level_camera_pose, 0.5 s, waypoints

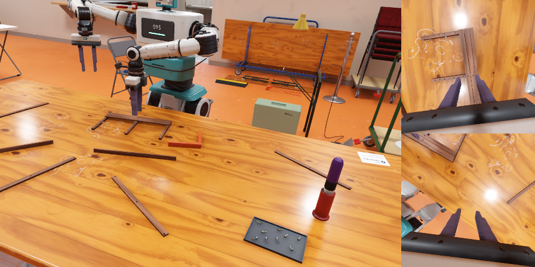R -536 392 1459, 0 100 0, -98 0 -18, 44. L -255 509 1232, 0 100 0, 17 0 99, 44. Base. Camera 570, 3 44 90, 100 -7 0
R366598615500600500402500482044 L436627558500600500517500599044 B500500500

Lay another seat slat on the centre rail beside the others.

L474598552500600500466500594044
